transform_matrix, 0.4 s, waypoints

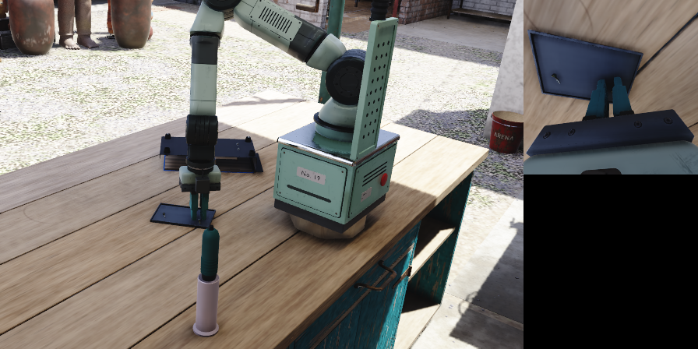R 242 231 780, 0 0 -100, -64 -77 0, 13. Camera -594 1245 1478, 50 -77 -40, -82 -57 8
matrix: 0.767 -0.641 -0.004 0.242 -0.641 -0.767 0.001 0.231 -0.004 0.002 -1.000 0.780; gripper: 0.013

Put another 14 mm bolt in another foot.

matrix: 0.767 -0.642 -0.004 0.243 -0.642 -0.767 0.002 0.230 -0.004 0.001 -1.000 0.775
